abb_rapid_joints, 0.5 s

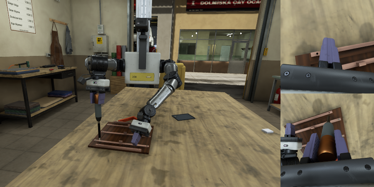R joints 96 16 -93 41 89 -86 -140, 742 -209 1007, 16 -4 -99, -28 -96 0, 30. L joints 83 -1 -121 42 68 -17 -131, 776 -30 817, 71 -35 -61, -45 -89 0, 0. Torso joints 259. Base. Camera 1464 -5 1235, -97 -1 -25, -1 100 2
T_ROB_R: MoveAbsJ [96.3,16.1,-93.4,40.6,89.3,-86.1,-139.5], vmax, fine, tool0;
T_ROB_R: g_MoveTo 29.8;
T_ROB_L: MoveAbsJ [83.0,-0.7,-121.2,42.5,68.2,-16.9,-131.5], vmax, fine, tool0;
T_ROB_L: g_MoveTo 0.0;
Set_torso [259.4];
Set_base [0.0,0.0,0.0];

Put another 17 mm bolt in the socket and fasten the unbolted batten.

T_ROB_R: MoveAbsJ [96.3,16.0,-93.4,40.4,89.3,-86.1,-139.6], vmax, fine, tool0;
T_ROB_R: g_MoveTo 0.2;
T_ROB_L: MoveAbsJ [81.5,-1.7,-121.2,39.6,70.5,-16.0,-134.5], vmax, fine, tool0;
Set_base [0.0,0.1,0.0];
